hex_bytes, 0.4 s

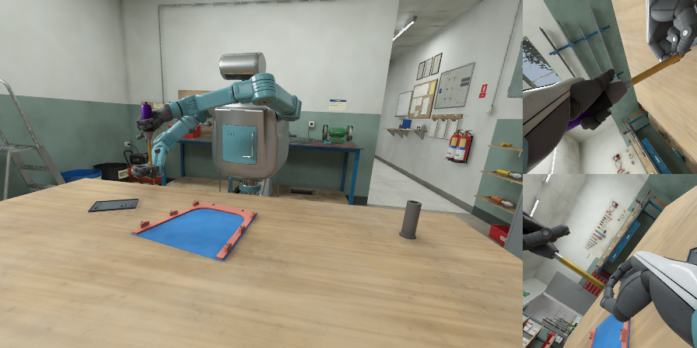R -392 208 846, 76 -18 -63, -64 1 -77, 0, tips 18 40 106, 19 52 108, 7 45 63. L -409 60 798, -24 36 -90, 96 -4 -27, 0, tips 65 -96 79, 21 -30 75, 5 -27 62. Base. Camera 353, 1 24 97, 100 -4 0

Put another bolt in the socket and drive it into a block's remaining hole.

800800800800800800FFF8008008008008008008008008008157F080A8007F6800FEB800800800800800800800800800800800800
